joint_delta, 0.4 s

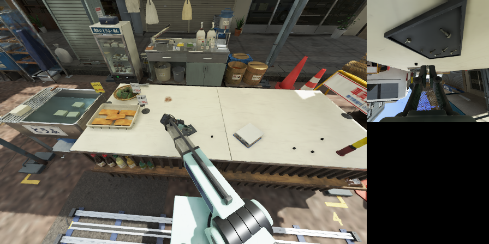R joints -30 76 103 141 -49 -97 -69, 674 161 54, 13 -78 -61, 98 19 -3, 6. Torso joints 630. Base. Head 3 48. Camera 33 175 858, 67 4 -75, 6 -100 0

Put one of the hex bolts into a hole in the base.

R619541468467604601353499 B500500500
